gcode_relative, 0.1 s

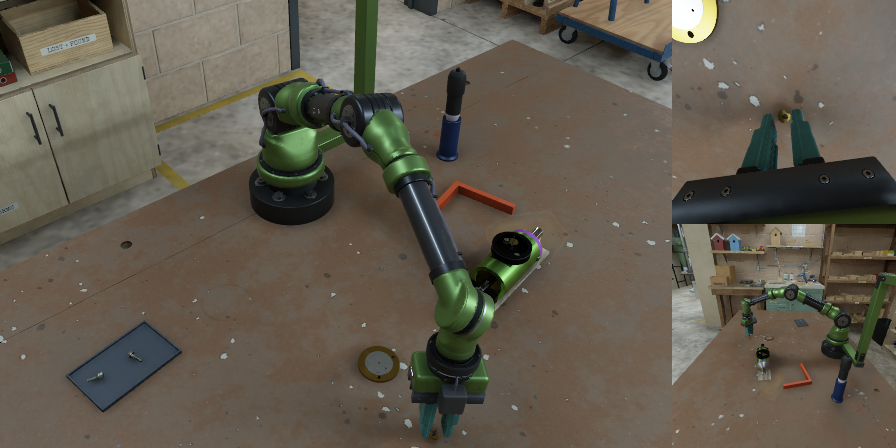R 561 -176 31, 1 -10 -99, 62 78 -7, 20. Camera 884 -635 871, -58 49 -65, 65 76 0

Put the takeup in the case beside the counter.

G91 G1 X1.9 Y1.8 Z1.6 A-4.9 B0.4 C3.5 S9.2
